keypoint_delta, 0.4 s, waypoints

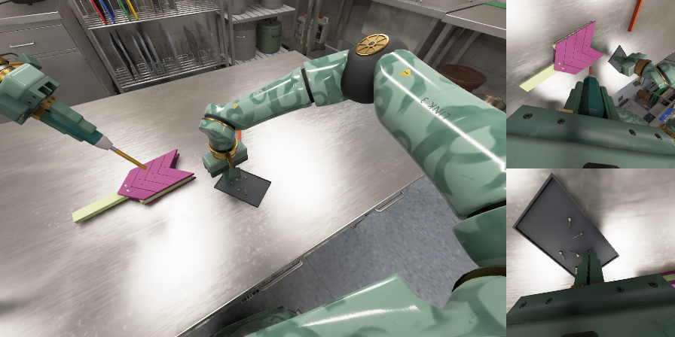R -72 483 338, 0 100 0, -82 0 -58, 2. L -360 276 316, 53 85 -2, 85 -53 -2, 30. Base. Head -18 52. Camera 498, 0 79 62, 100 0 0

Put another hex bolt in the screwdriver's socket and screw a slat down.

R500492501497499497504499502 L500499500475516500525485499 B500500500 E501500
